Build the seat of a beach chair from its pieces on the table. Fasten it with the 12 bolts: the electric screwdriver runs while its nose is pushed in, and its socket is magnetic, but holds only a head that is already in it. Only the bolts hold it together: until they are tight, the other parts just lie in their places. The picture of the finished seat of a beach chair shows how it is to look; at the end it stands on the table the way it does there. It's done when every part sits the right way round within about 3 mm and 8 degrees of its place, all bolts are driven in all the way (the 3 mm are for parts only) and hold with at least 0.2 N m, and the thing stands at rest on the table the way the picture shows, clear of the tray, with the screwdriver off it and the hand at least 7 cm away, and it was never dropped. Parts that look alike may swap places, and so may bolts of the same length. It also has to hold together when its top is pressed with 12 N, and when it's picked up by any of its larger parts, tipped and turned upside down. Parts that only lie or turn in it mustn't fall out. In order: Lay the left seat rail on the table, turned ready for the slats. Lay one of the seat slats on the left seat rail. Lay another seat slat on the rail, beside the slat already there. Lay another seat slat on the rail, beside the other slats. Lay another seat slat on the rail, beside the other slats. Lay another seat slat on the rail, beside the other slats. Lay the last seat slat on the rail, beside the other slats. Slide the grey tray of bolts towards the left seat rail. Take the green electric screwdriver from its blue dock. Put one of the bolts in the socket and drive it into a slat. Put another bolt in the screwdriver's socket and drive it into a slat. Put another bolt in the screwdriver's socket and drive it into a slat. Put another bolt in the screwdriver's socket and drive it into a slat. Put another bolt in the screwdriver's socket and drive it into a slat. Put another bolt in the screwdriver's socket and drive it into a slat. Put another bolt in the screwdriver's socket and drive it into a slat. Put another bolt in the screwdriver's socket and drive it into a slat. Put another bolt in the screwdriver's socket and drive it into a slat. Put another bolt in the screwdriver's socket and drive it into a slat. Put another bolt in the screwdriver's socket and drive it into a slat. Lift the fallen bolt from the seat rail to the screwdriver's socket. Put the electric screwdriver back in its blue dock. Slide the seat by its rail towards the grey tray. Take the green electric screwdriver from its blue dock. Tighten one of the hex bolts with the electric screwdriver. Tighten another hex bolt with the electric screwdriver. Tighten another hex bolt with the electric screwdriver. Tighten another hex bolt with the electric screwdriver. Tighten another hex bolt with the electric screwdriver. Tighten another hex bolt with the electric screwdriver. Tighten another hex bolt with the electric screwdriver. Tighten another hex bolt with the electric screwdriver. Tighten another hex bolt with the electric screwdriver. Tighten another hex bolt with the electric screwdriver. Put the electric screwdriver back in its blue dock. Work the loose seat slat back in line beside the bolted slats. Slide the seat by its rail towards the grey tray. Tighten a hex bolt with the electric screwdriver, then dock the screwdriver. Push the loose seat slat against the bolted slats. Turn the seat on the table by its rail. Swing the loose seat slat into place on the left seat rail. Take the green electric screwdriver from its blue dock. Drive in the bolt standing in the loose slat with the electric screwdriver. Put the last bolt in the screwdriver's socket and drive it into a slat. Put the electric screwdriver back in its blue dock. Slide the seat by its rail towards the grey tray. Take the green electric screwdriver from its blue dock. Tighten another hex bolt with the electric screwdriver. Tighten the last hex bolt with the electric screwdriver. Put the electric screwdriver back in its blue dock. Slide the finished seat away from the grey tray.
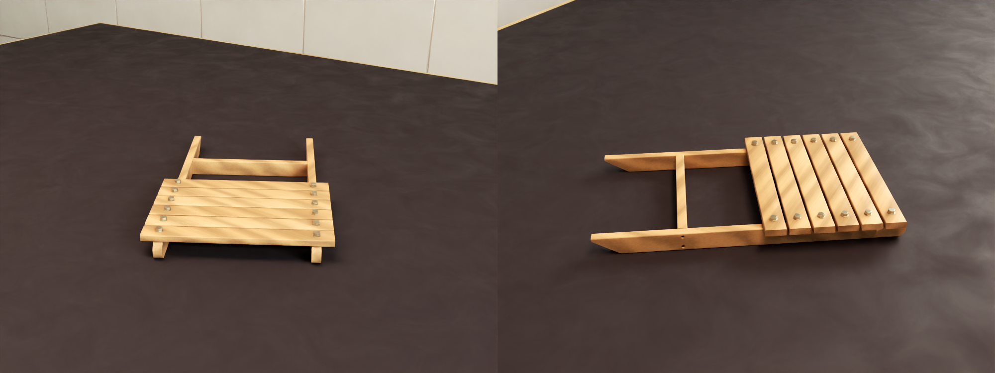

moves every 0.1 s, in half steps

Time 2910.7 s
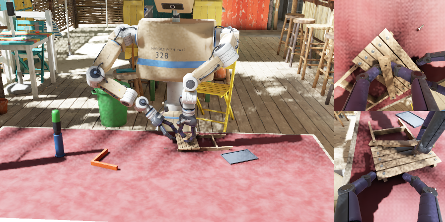C522 R512704665574565481476499403058t500463646i500537647e411633689 L527701644498600508417494556000t500505643i500495643e568594647

L494496506498508501500
L492498507500510500500
L492498507500510500500
L493496508500508500500
L495496507500508500500
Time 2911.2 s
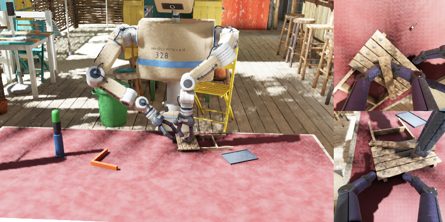C522 R512704665574565481476499403058t500463646i500537647e411633689 L524701646498600507422494563000t500505643i500495643e566593648

L495498507500510500500
L495498507500510500500
L494498506500508500500
L494498506500508500500
L495498507500508500500e497510502
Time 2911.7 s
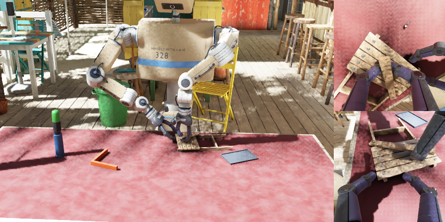C522 R512704665574565481476499403058t500463646i500537647e411633689 L523701647499600508428494569000t500505643i500495643e563593648

L495496507500508500500
hold
hold
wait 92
Lt500483491i500525485
L503498501t500495497i500510495
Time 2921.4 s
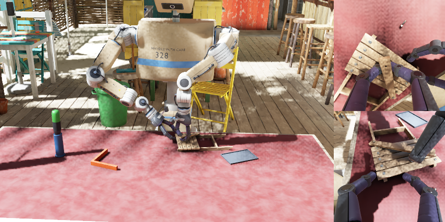C522 R512704665574565481476499403058t500463646i500537647e411633689 L522701648499600508430494571000t500506643i500495643e563594648

Lt500506502i500495502
L504496502t500508502i500491503
L502496503t500507502
Lt500505501i500493502
Lt500503501i500496501
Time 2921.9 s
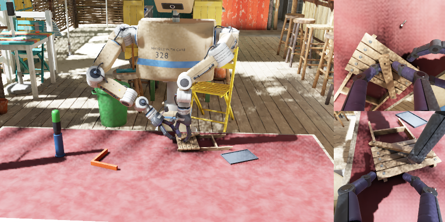C522 R512704665574565481476499403058t500463646i500537647e411633689 L522701648499600508430494571011t500514646i500487646e563594648

L501496502t500503501i500496501
Lt500503500i500496500
L501494502i500497500
Lt500504500i500496500
Lt500503500
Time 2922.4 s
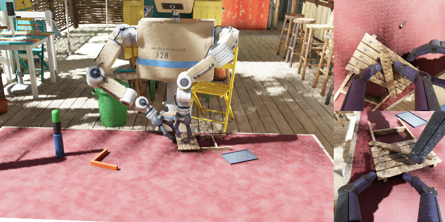C522 R512704665574565481476499403058t500463646i500537647e411633689 L522700648499600508430494571021t500519646i500482647e563594648

L503496501t500505500i500495500
Lt500504500
hold
L502496503
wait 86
L503496501t500503500i500497500
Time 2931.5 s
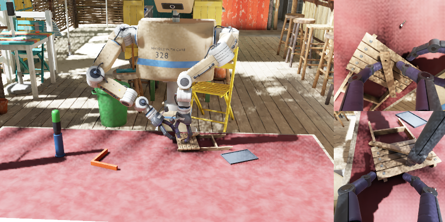C522 R512704665574565481476499403058t500463646i500537647e411633689 L522700648499600508430494571030t500524646i500477647e563593648

hold
L504494500t500504500i500496500
L504494500t500502500
L502492499
L501488502
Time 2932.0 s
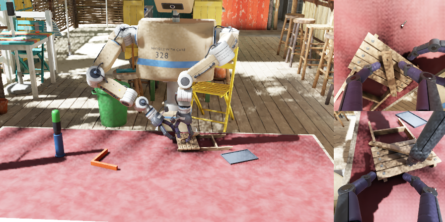C522 R512704665574565481476499403058t500463646i500537647e411633689 L522699647499600508430494571038t500527646i500473647e564593648

L501484502
L503482501
L503480501
L501478502
L501478502
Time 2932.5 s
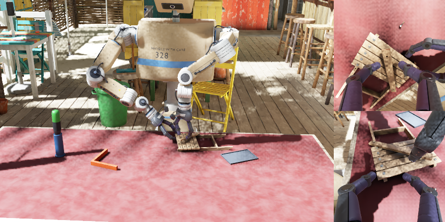C522 R512704665574565481476499403058t500463646i500537647e411633689 L522694647499600508430494571038t500527646i500473647e565589648

L501480502
L501486502
L502492503
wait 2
L501498502
hold
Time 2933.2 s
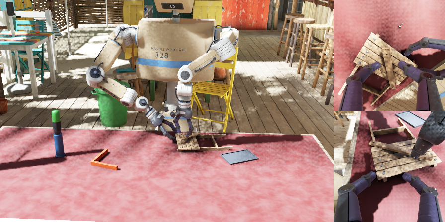C522 R512704665574565481476499403058t500463646i500537647e411633689 L522692647499600508430494571038t500527646i500473647e565588647

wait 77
Lt500495500i500505500
L499498498496494500500t500488500i500512500
L499500494490488499500t500488500i500512500
L497504495487484498500t500494500i500506500
L498506497490484499500t500493497i500511496
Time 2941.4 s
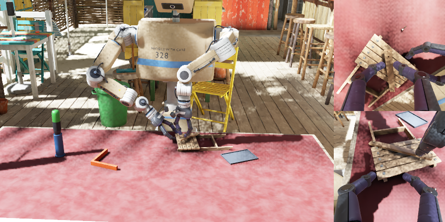C522 R512704665574565481476499403058t500463646i500537647e411633689 L522693646499600503425498566016t500516646i500484647e564588648

L499504498493490500500t500484493i500523489
Lt500477488i500533481
Lt500481491i500526485
Lt500486493i500519490
Lt500488495i500516493
Lt500490496i500514494
Lt500492497i500512495
Lt500506503i500492504
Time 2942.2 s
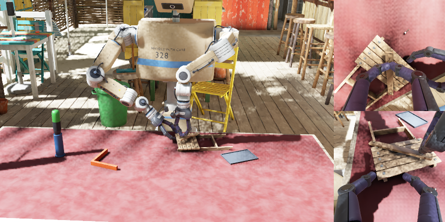C522 R512704665574565481476499403058t500463646i500537647e411633689 L522694645500600500422500563000t500507644i500496643e564589648

hold
hold
hold
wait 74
L502500503
L502502503
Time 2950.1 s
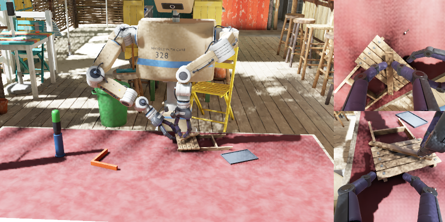C522 R512704665574565481476499403058t500463646i500537647e411633689 L522694645500600499422500563008t500513646i500488646e564589648

L501504502
L501504502
L501502502
L501502502
L501502502
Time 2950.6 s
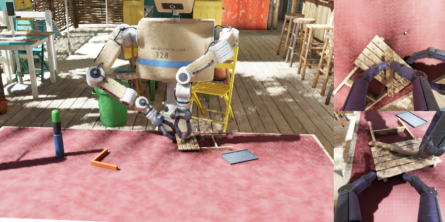C522 R512704665574565481476499403058t500463646i500537647e411633689 L521695645500600499422500563008t500513646i500488646e563590648

L502502503
hold
hold
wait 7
L501500502
L501502502t500499500
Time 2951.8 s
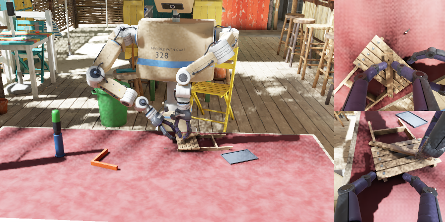C522 R512704665574565481476499403058t500463646i500537647e411633689 L521696645500600499422500563008t500513646i500488646e563590648

L501504502i500500501
L501504502
L501504502
L502506503
Lt500499499i500499501
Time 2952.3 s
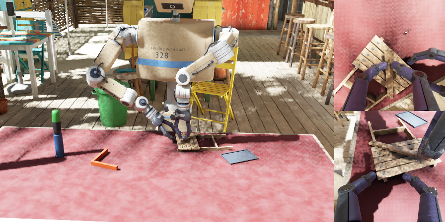C522 R512704665574565481476499403058t500463646i500537647e411633689 L521697645500600499422500563008t500513646i500488646e563591648

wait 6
Li500498501
Lt500499500
hold
L504506502
L503508501
L504510502
L502510503i500498502
hold
Li500497502
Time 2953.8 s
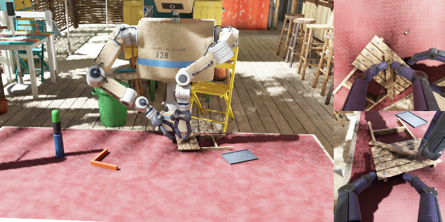C522 R512704665574565481476499403058t500463646i500537647e411633689 L521697645500600499422500563007t500512646i500488645e563591648

Lt500496499i500503500
Lt500494498i500506498
hold
Lt500495498
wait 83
Li500507498
L504510502
hold
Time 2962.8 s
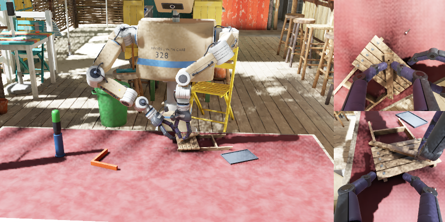C522 R512703665574565481476499403058t500463646i500537647e411633689 L521697645500600499422500563007t500512645i500488645e563591648

L504512502
Li500507499
hold
hold
hold
hold
hold
hold
hold
hold
hold
hold
L502512503
L502514503
L502516503
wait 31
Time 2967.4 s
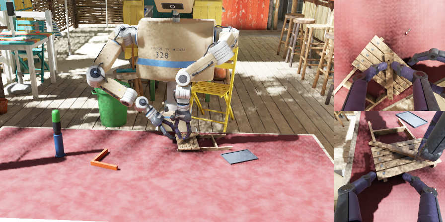C522 R512703665574565481476499403058t500463646i500537647e411633689 L521697645500600499422500563008t500512645i500488645e563592648

hold
hold
hold
L502516503
hold
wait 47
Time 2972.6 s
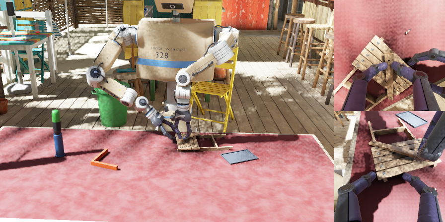C522 R512703665574565481476499403058t500463646i500537647e411633689 L521697645500600499422500563008t500513645i500488644e563592648

hold
hold
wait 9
L504518502
hold
hold
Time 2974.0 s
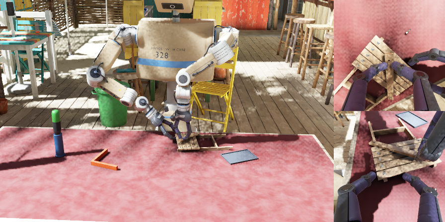C522 R512703665574565481476499403058t500463646i500537647e411633689 L521698645500600499422500563008t500513645i500489644e563592648

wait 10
L502520503
hold
L504522502
hold
L502522503
Li500506500
hold
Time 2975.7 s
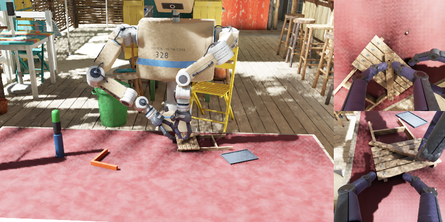C522 R512703665574565481476499403058t500463646i500537647e411633688 L521698645500600499422500563008t500513645i500488644e563592648

hold
hold
hold
hold
hold
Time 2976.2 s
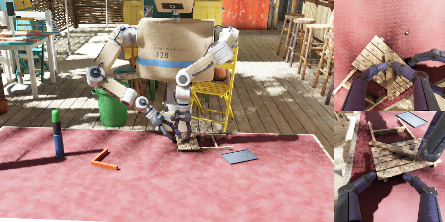C522 R512703665574565481476499403058t500463646i500537647e411633688 L521698645500600499422500563009t500513645i500488644e563592648

hold
hold
hold
hold
hold
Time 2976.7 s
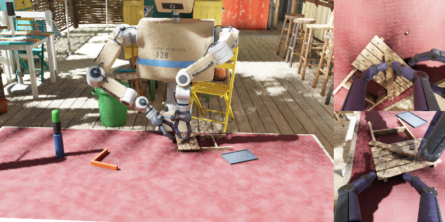C522 R512703665574565481476499403058t500463646i500537647e411633688 L521698645500600499422501563009t500513645i500488644e563592648

hold
hold
hold
hold
hold
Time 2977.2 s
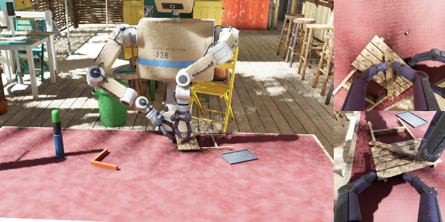C522 R512703665574565481476499403058t500463646i500537647e411633688 L521698645500600499422501563009t500513645i500488644e563592648

hold
hold
hold
hold
hold
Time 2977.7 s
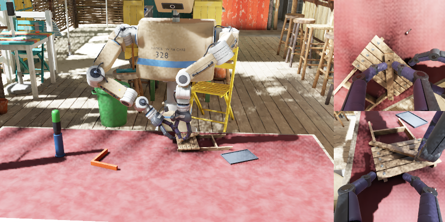C522 R512703665574565481476499403058t500463646i500537647e411633688 L522698645500600499422501563009t500513645i500488644e563592648

hold
hold
hold
hold
hold
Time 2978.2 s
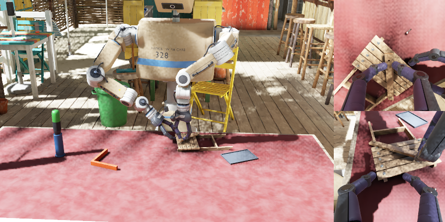C522 R512703665574565481476499403058t500463646i500537647e411633688 L522698645500600499422501563009t500513645i500488644e563592648

hold
hold
hold
hold
hold
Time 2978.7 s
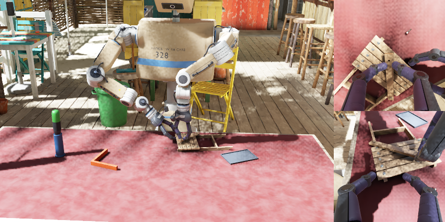C522 R512703665574565481476499403058t500463646i500537647e411633688 L522698645500600499422501563009t500513645i500488644e563592648

hold
hold
hold
hold
hold
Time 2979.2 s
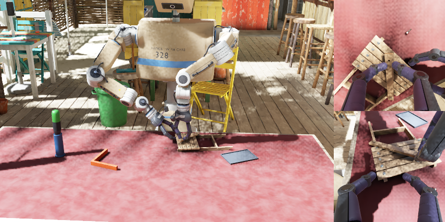C522 R512703665574565481476499403058t500463646i500537647e411633688 L522698645500600499422501563009t500513645i500488644e563592648

hold
hold
hold
hold
hold
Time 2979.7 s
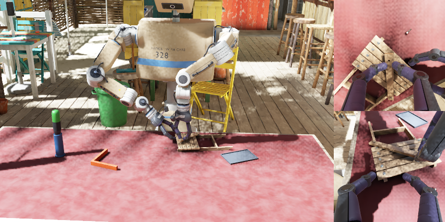C522 R512703665574565481476499403058t500463646i500537647e411633688 L522698645500600499422501563009t500513645i500488644e563592648

hold
hold
hold
hold
hold
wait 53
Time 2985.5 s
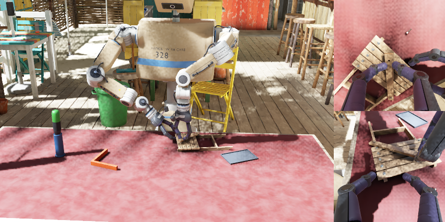C522 R512703665574565481476499403058t500463646i500537647e411633688 L522698645500600499422501563009t500514646i500488643e563592648

hold
hold
hold
hold
hold
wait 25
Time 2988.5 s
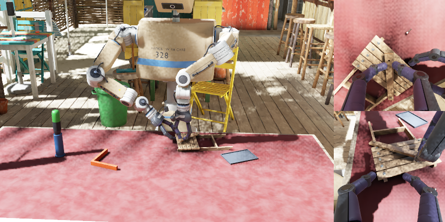C522 R512703665574565481476499403058t500463646i500537647e411633688 L522698645500600499422501563009t500514646i500488644e563592648

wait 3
L502520503
L502518503
L502516503
L504512502
L502510503
L502506503
L502502503
L502500503
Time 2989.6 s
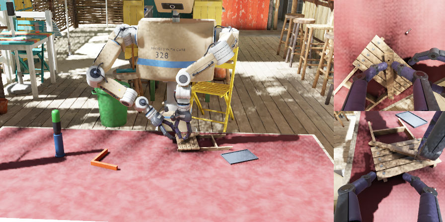C522 R512703665574565481476499403058t500463646i500537647e411633689 L522697645500600499422500563008t500513646i500488645e563592648

L502496503
L502494503
L502492503
L502488503i500507497
L501484502
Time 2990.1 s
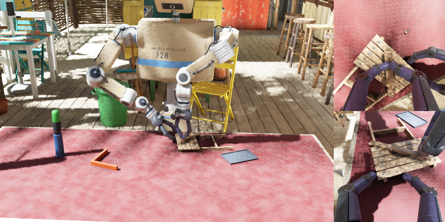C522 R512703665574565481476499403058t500463646i500537647e411633689 L522695645500600499422500563000t500508644i500493644e564590648

L501484502t500505502i500495502
L503484501
L501500502
Li500497501
Lt500501500
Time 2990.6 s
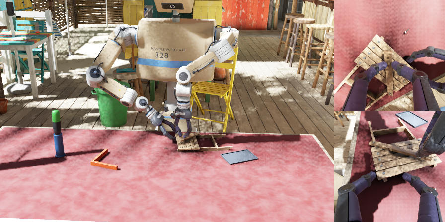C522 R512703665574565481476499403058t500463646i500537647e411633689 L522694645500600500422500563009t500513646i500488646e564589648

hold
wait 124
L505488501501496502500
L509478504501490502500
L515478503505474504500t500499500i500501500
L517486502509454508500
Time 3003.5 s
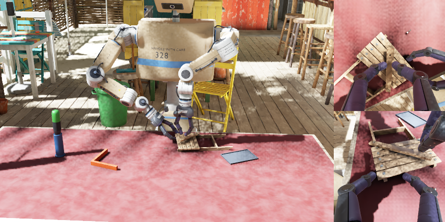C522 R512703665574565481476499403058t500463646i500537647e411633689 L523691645497600502415497552009t500513646i500488646e567588647

L521494500516438512500t500497499i500505498
L522498499519426512500t500494498i500509497
L521500500520422511500t500493497i500510496
L519502501524422509500t500496499i500506498
L517506502527424507500t500503502i500495503
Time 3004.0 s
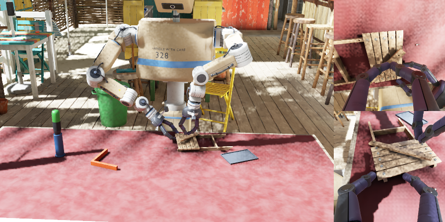C522 R512704665574565481476499403058t500463646i500537647e411633689 L528692645483598513402484487000t500508644i500494644e584594645

L517508502528424505500i500495503
L514510501532426503500
L512514500533428502500
L509516499530436499500i500499500
L505516501524450498500
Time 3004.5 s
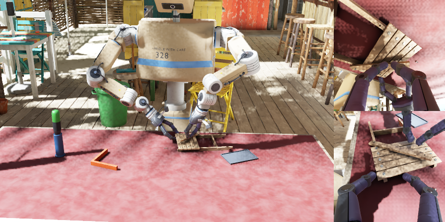C522 R512704665574565481476499403058t500463646i500537647e411633689 L530695646470592524430496429005t500511646i500490647e595603648

L502516503516468500500
L501520502507484500500
L503514501
hold
hold
L499498503
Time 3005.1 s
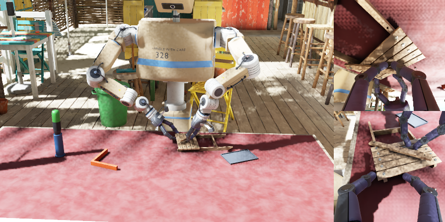C522 R512704665574565481476499403058t500463646i500537647e411633689 L531699646467591526438500421005t500511646i500489647e596607649

hold
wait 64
L499496503497500502500
L499496505492498507500
L500498507491498508500
L500498507491498508500
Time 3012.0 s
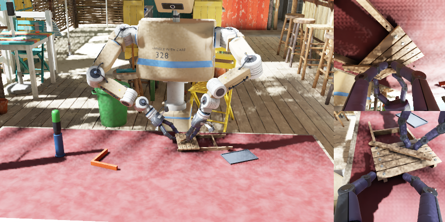C522 R512704665574565481476499403058t500463646i500537647e411633689 L530699646463591521439494421005t500511646i500489647e600608650

L499498505491498508500
L497498506489498509500
hold
hold
L498496504500502500500
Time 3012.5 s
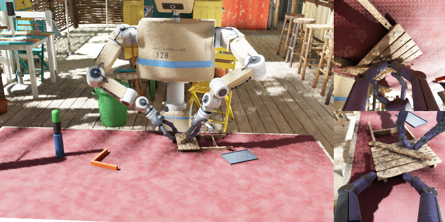C522 R512704665574565481476499403058t500463646i500537647e411633689 L530699647459590515440486421005t500511646i500489647e604609651

L496496505500504500500
L496496505500506500500
L496498505500506500500
L495498503500506500500
L495496503500504500500
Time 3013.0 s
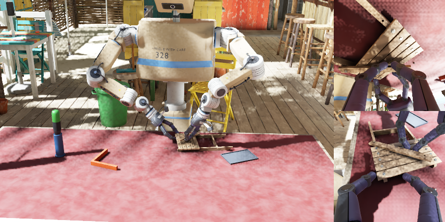C522 R512704665574565481476499403058t500463646i500537647e411633689 L528699647460590518436486424005t500511646i500489647e602609651

L496496505500504500500
L496498505500506500500
L496498505500506500500
L496496505498506501500
hold
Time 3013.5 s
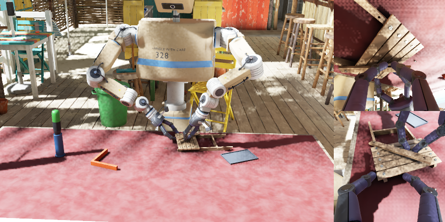C522 R512704665574565481476499403058t500463646i500537647e411633689 L527699648460590519433486427005t500511646i500489647e601609650

hold
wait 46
L499498503500502500500
L498496504500504500500
L496496505500506500500
L496496505500506500500
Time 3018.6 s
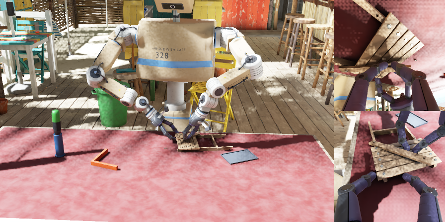C522 R512704665574565481476499403058t500463646i500537647e411633689 L527699648461590520431486429005t500511646i500489647e600608650

L496498505500504500500
L498498504500504500500
L496496505500506500500
hold
hold
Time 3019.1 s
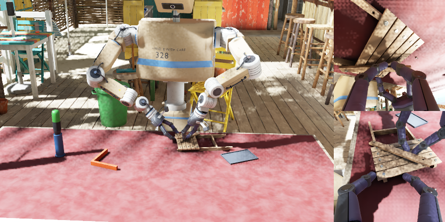C522 R512704665574565481476499403058t500463646i500537647e411633689 L526698649462590522428486432005t500511646i500489647e598608650

hold
hold
L499498503
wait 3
Lt500501499
hold
L498498504499502498500
L498498504499504498500
